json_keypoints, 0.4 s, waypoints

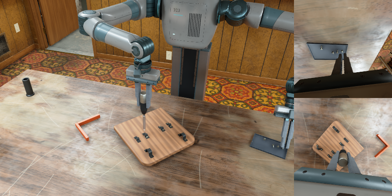R 634 -63 198, -1 0 -100, -4 -100 0, 31. L 516 544 32, 49 1 -87, -2 100 0, 7. Base. Camera 1486 259 857, -77 -28 -57, -33 94 -1
{"right": {"points": [635.0, -62.4, 317.8, 635.4, -37.1, 197.7, 633.2, -88.4, 197.9]}, "left": {"points": [457.5, 543.0, 136.3, 516.1, 557.7, 31.7, 516.6, 530.3, 31.7]}, "base": [0.0, 0.0, 0.000]}

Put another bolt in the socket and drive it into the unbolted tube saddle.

{"right": {"points": [635.0, -62.3, 299.8, 635.2, -41.8, 179.7, 633.4, -83.7, 179.8]}, "left": {"points": [458.3, 541.0, 124.4, 516.7, 556.5, 19.7, 517.3, 527.8, 19.7]}}
